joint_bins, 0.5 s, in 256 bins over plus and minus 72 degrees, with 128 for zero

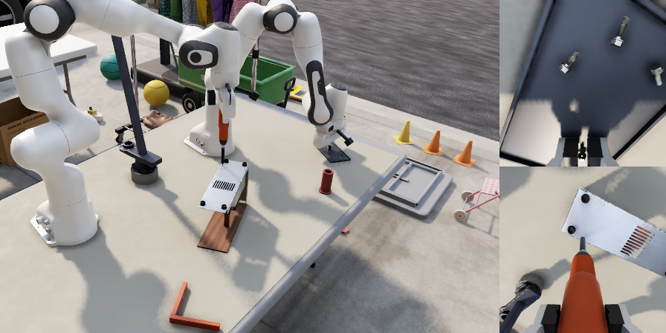R joints -2 -19 54 127 17 65 -4, 330 53 355, 1 1 -100, 74 -67 0, 35. L joints -36 27 -2 139 4 14 -49, 427 665 18, 0 0 -100, -11 -99 0, 7. Camera 1164 -1007 1012, -48 70 -53, 80 59 6

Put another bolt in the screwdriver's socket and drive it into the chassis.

128 128 128 128 128 128 128 0 128 129 128 128 128 127 128 27
